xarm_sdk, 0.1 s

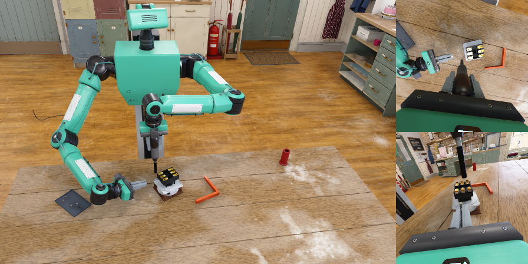R 569 -56 108, -43 87 -23, 90 44 0, 3. L 560 2 315, 0 1 -100, -6 100 1, 35. Base. Camera 1637 -33 1166, -80 16 -58, 16 99 5
right.set_servo_cartesian([569.1, -55.7, 107.6, -179.6, -76.4, 115.8])
right.set_gripper_position(22)
left.set_servo_cartesian([560.4, 2.0, 314.7, 179.5, 0.1, -176.5])
left.set_gripper_position(267)
base.move(0.0, 0.0, 0.0)

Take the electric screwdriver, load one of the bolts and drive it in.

right.set_servo_cartesian([568.7, -55.5, 106.5, -179.6, -76.3, 115.8])
right.set_gripper_position(2)
left.set_servo_cartesian([568.7, -28.8, 301.7, 179.8, 0.2, -178.8])
left.set_gripper_position(192)
base.move(0.1, -0.1, 0.0)
